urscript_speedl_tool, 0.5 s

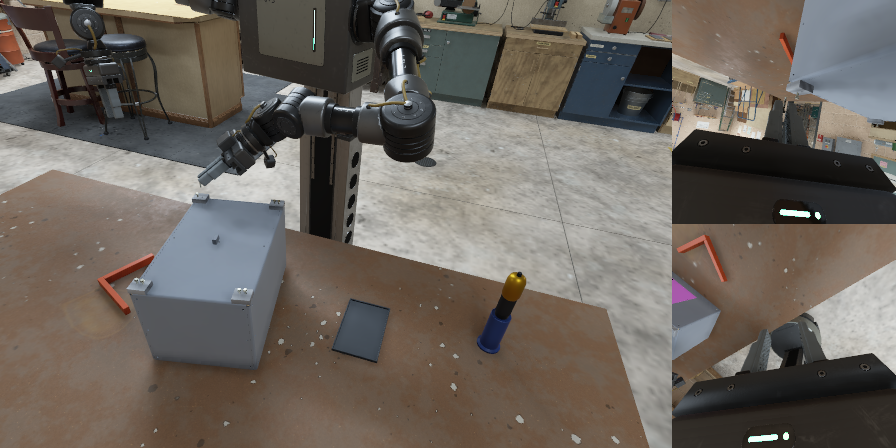R -567 394 1005, 13 97 -20, -73 23 64, 39. L -275 446 775, -76 59 -28, 35 1 -94, 6. Base. Camera 678, 3 58 81, 100 -5 0

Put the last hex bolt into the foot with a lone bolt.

speedl(in_tool([0.000, 0.000, 0.000, 0.00, 0.00, 0.00]), a=5) # right
rq_move(164) # right
speedl(in_tool([0.000, 0.024, 0.002, 0.00, 0.00, 0.00]), a=5) # left
rq_move(255) # left
set_base([0.000, 0.000, 0.000])
